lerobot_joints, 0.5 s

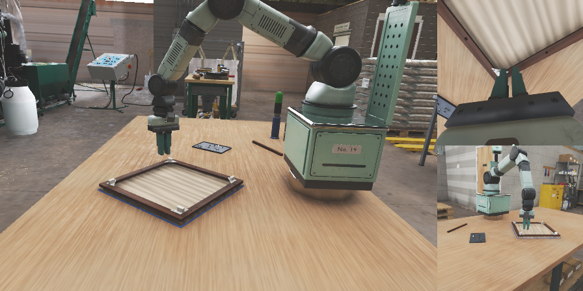R joints 0 58 -14 92 25 35 27, 514 -109 68, -2 4 -100, 83 55 1, 13. Camera 373 879 396, -4 -96 -29, -100 3 5
{"j1.pos": 0.0, "j2.pos": 57.9, "j3.pos": -14.2, "j4.pos": 92.0, "j5.pos": 25.0, "j6.pos": 35.2, "j7.pos": 27.3, "grip.pos": 14}

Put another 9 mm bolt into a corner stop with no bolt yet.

{"j1.pos": 11.0, "j2.pos": 50.1, "j3.pos": -8.9, "j4.pos": 113.3, "j5.pos": 17.9, "j6.pos": 7.2, "j7.pos": 6.3, "grip.pos": 14}
